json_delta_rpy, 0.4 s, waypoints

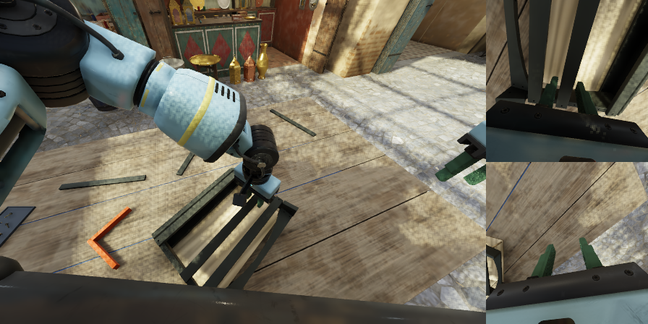R 432 -440 257, 0 0 -100, -9 -100 0, 46. L 431 -12 105, 0 -1 -100, 61 80 -1, 34. Base. Head 4 49. Camera 196 5 538, 66 5 -75, 7 -100 0

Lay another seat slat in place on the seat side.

{"right": {"position": {"x": 0.0, "y": 0.1, "z": 0.0}}, "left": {"position": {"x": 0.0, "y": 0.0, "z": 4.0}, "rotation": {"roll": 0.0, "pitch": 0.0, "yaw": 0.2}, "grip": 0.26}}
